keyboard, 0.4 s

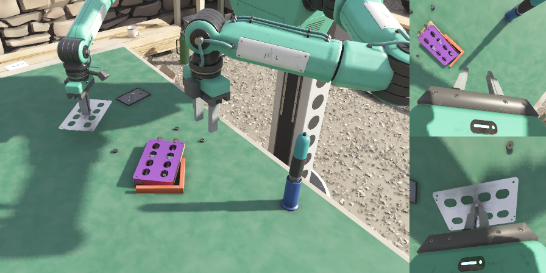R -390 684 1071, 0 100 0, -13 0 -99, 7. L 3 485 717, 0 100 1, 58 1 -82, 44. Base. Camera 1527, 0 59 80, 100 0 0

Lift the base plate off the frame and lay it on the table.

R> a45 f34 w33 x7 L> w1
